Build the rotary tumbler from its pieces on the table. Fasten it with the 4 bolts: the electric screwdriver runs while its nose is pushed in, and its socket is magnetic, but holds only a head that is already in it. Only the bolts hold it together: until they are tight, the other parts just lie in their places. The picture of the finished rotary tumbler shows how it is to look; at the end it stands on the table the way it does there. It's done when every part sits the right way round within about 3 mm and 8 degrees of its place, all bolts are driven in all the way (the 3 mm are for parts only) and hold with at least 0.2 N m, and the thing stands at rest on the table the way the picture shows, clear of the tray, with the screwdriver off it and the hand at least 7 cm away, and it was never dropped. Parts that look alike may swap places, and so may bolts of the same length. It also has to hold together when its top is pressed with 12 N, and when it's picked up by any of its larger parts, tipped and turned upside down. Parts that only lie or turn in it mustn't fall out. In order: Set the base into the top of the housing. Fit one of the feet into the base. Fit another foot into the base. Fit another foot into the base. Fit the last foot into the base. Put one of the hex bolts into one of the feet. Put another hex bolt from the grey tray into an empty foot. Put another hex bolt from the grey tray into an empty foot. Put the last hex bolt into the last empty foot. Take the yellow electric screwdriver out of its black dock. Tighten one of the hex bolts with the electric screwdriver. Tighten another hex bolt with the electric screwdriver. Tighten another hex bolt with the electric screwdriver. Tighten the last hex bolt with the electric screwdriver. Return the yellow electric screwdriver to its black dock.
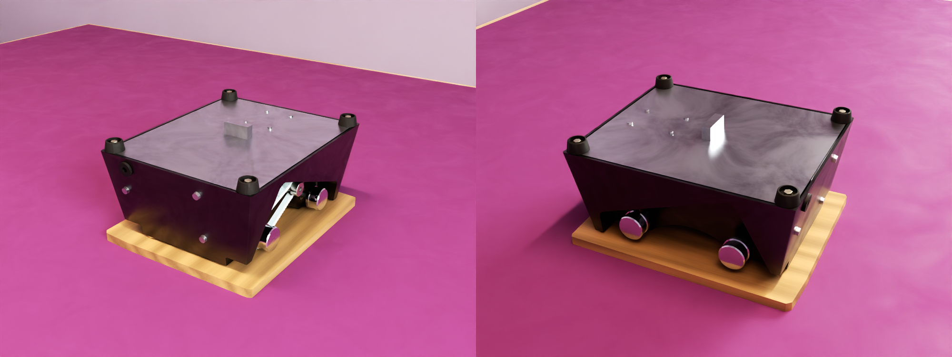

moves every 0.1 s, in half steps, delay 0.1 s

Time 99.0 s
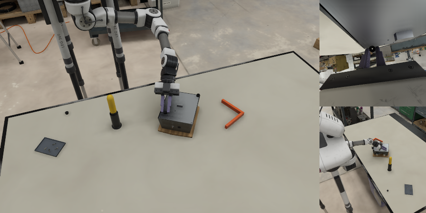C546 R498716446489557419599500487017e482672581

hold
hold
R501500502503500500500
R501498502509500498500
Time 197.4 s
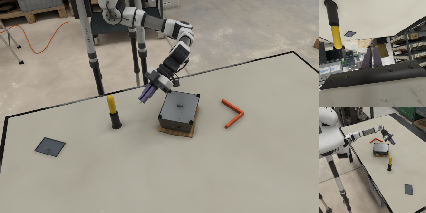C546 R475681430435554447563500422006e521674548

hold
hold
hold
hold
hold
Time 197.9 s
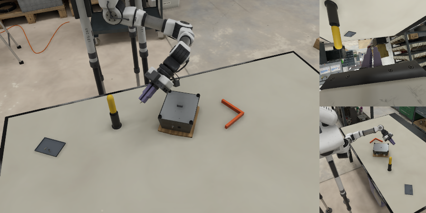C546 R475681431435554447563500422006e522674548

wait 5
R506502500503500497500
R517506498508500491500
R534516497516500479500
R556526494528502465500
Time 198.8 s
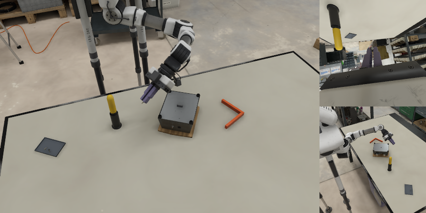C546 R477682430437559449563500422006e522672548

R574534494536502456500
R581538494539502451500
R587540494540500448500
R587538494541500446500
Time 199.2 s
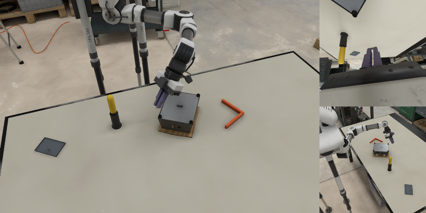C546 R492689429458585468562501421006e522656539

R588538495541502446500
R587538494541502446500
R587540494541502446500
R585542495541502446500
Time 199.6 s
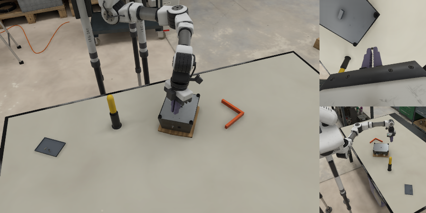C546 R507696428488599492561501421006e515642523

R581546496540502448500
R573556496533502453500
R554562496527502464500
R530556498516502479500
